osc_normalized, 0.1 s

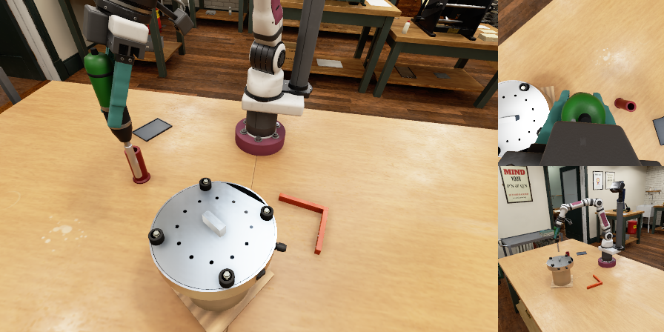R 403 -211 331, 26 -29 -92, -75 -66 0, 35. Camera 715 33 552, -72 -6 -69, -13 99 5

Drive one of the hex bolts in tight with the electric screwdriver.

[0.088, 0.063, 0.035, 0.003, -0.001, 0.110, 0.38]
